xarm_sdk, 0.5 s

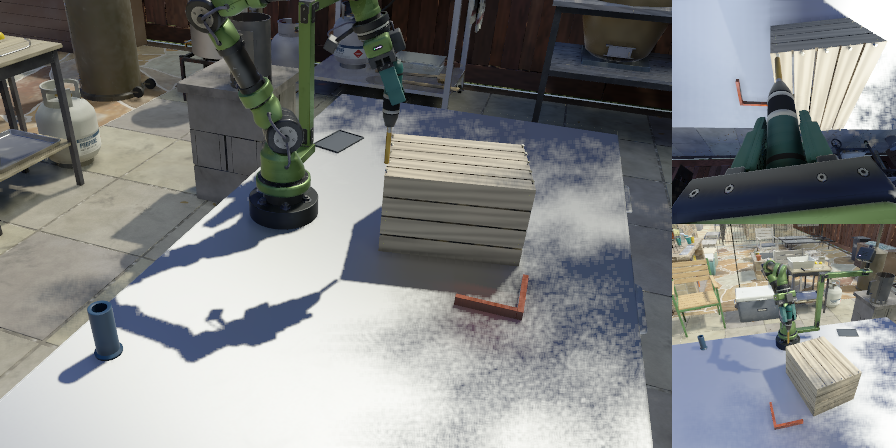R 274 -61 363, 39 11 -91, -29 96 -1, 39. Camera 542 -1176 745, -28 81 -51, 94 34 3
arm.set_servo_cartesian([274.5, -61.2, 363.5, -179.7, 23.9, -163.1])
arm.set_gripper_position(350)

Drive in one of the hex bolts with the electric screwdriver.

arm.set_servo_cartesian([273.4, -60.6, 359.6, -179.9, 23.8, -163.1])
arm.set_gripper_position(0)
